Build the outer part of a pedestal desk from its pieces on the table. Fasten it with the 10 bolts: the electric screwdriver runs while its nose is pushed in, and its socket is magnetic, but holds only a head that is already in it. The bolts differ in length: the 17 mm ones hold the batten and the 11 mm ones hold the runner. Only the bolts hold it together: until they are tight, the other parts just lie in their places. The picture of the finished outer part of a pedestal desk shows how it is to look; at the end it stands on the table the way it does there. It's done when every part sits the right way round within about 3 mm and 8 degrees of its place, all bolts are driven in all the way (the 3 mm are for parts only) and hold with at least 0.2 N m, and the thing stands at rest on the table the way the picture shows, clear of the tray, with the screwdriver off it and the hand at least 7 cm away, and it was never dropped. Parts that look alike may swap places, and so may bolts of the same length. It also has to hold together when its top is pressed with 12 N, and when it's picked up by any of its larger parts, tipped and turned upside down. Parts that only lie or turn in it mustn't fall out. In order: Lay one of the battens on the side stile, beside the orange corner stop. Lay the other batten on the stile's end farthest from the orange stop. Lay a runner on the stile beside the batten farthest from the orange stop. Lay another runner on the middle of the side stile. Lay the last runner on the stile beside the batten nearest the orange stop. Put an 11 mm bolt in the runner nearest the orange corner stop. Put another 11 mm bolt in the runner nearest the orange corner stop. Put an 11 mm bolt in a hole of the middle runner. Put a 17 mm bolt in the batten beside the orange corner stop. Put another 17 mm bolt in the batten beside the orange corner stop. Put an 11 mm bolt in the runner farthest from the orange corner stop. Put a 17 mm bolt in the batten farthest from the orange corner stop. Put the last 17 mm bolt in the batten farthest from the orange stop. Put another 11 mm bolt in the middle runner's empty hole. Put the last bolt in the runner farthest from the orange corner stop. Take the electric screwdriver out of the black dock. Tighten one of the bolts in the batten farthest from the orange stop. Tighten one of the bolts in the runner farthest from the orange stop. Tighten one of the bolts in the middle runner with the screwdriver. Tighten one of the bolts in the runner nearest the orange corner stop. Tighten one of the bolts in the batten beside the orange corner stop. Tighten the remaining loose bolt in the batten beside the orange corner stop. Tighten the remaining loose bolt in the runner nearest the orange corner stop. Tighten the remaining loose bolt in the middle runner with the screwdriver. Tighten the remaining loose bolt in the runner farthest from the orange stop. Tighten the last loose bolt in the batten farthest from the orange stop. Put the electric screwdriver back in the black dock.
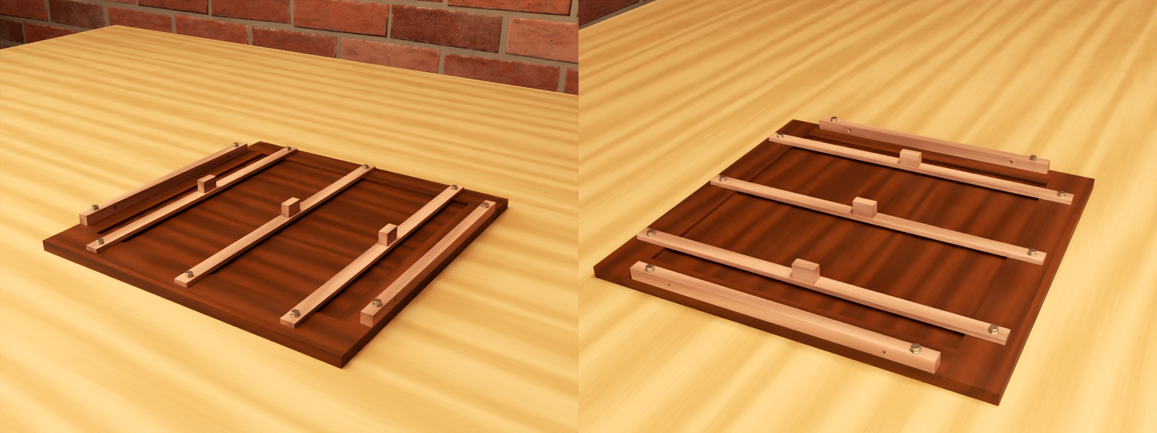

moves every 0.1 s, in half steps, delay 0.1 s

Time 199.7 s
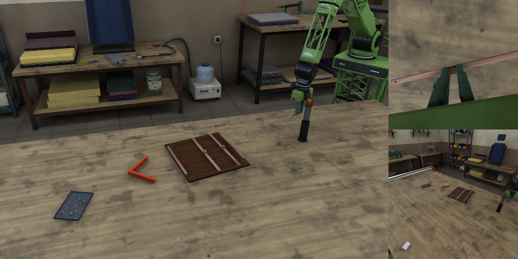C530 R633700632500600501582500557017e671535670

B541475499
B547472499
B552469500
B556467500
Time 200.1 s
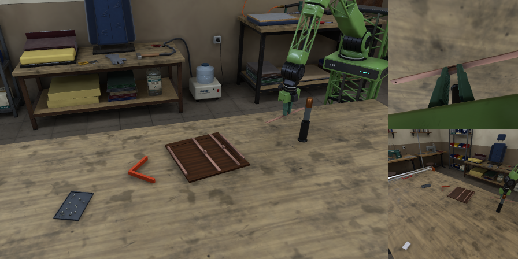C530 R614701627500600501582500557017e652535666

B558465499
B558464499
B558466499
B556468499
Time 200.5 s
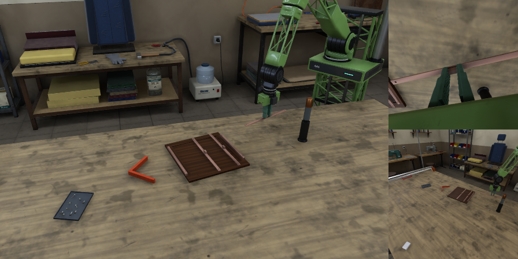C530 R586701621500600501582500557017e624535660

B551469499
B546472499
B540477500
B532481500
